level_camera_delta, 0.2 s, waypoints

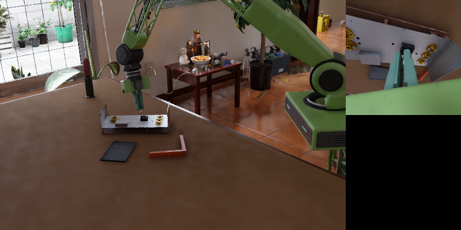R -164 662 1610, 14 95 -29, 89 0 45, 6. Base. Camera 725, -2 39 92, 100 4 0

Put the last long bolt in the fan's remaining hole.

R500506501499500501494 B500500500
